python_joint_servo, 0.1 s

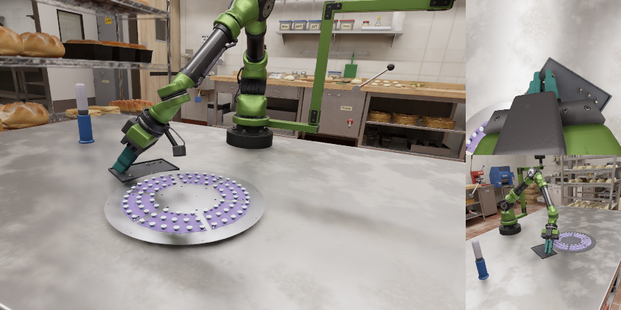R joints -21 45 -33 104 -37 30 90, 459 -160 25, 17 -58 -80, -96 -28 0, 11. Camera 933 319 263, -88 -36 -30, -39 92 5
arm.servo_j([-0.363, 0.792, -0.572, 1.820, -0.649, 0.530, 1.569])
arm.gripper.move(0.011)

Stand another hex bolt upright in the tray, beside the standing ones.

arm.servo_j([-0.365, 0.801, -0.574, 1.823, -0.647, 0.519, 1.579])
